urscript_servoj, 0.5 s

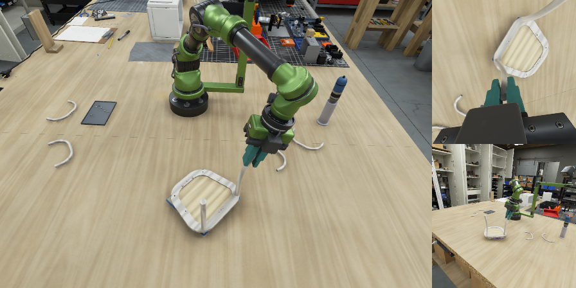R joints -21 40 16 60 -57 107 -1, 465 207 200, 3 -26 -97, 7 -96 26, 13. Camera 835 110 656, -68 1 -73, -2 100 3
servoj([-0.3707, 0.7052, 0.2809, 1.0534, -1.0005, 1.8635, -0.0196])
rq_move(219)

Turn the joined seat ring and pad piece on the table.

servoj([-0.3762, 0.7134, 0.2747, 1.0506, -1.0090, 1.8668, -0.0173])
rq_move(255)
